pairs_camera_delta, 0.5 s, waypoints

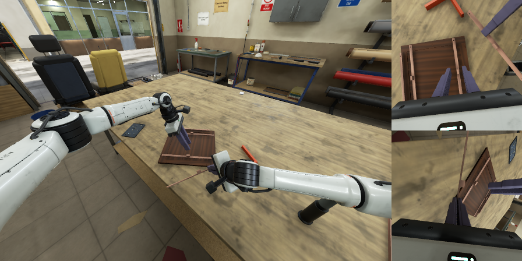R 68 169 581, -24 22 95, -35 -93 13, 3. L -41 73 665, 37 75 56, -8 62 -78, 34. Base. Camera 1336, 0 -78 -62

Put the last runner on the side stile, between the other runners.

R: position x=+21 y=+2 z=-3 rotation rx=-0.1 ry=+2.1 rz=+1.5 grip=-3 | L: position x=+26 y=-1 z=+1 rotation rx=+0.0 ry=+1.8 rz=+1.6 | base forward=+0 left=+0 turn_left=-3.9
